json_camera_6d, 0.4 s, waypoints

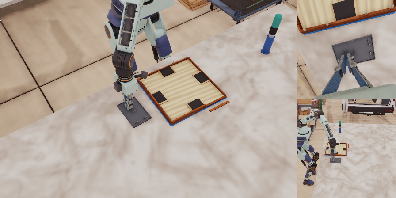R -91 24 1358, 2 63 78, 55 65 -53, 6. Base. Camera 1099, -1 -63 -78
{"arm": {"position": [-0.091, 0.024, 1.358], "rotation": [0.835, -0.437, 0.334, 0.550, 0.647, -0.529], "gripper": 0.006}, "base": [0.000, 0.000, 0.000]}

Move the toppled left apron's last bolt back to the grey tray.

{"arm": {"position": [-0.090, 0.028, 1.362], "rotation": [0.835, -0.437, 0.335, 0.551, 0.645, -0.529], "gripper": 0.000}, "base": [0.000, 0.000, 0.000]}
